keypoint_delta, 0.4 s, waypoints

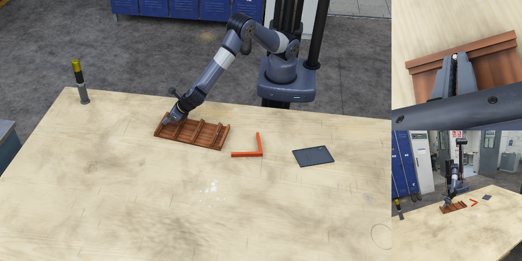R -161 1221 1426, -63 76 18, 32 4 95, 6. Base. Camera 1256, -1 67 74, 100 2 0

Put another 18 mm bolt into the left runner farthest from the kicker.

R500500500495499486505500514 B500500500
